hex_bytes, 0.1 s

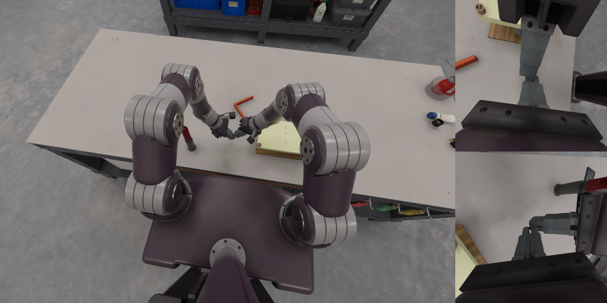R 48 803 440, -56 83 9, -82 -56 13, 5. L 20 818 434, 55 83 -10, -16 -1 -99, 2. Base. Camera 930, 0 92 40, 100 0 0

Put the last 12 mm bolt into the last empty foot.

800800800800800800FFF7FA8007FF800800800D56800800800
